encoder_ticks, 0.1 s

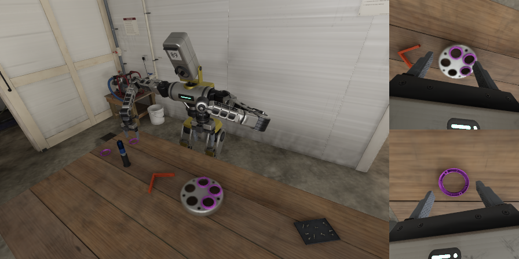R joints 64 96 -92 121 78 -65 16, 278 -419 46, 0 0 -100, -20 98 0, 90. L joints 82 64 -60 127 102 -111 64, 330 250 261, 0 0 -100, 0 100 0, 86. Torso joints 381. Base. Camera 1023 673 854, -69 -48 -54, -53 85 -7
2780,3142,1002,3422,2931,1307,2225,90,2983,2778,1369,3493,3207,790,2776,86,381,0,0,2048

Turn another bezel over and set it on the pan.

2757,3123,983,3402,2909,1343,2234,86,2983,2778,1369,3493,3207,790,2775,86,381,0,0,2048
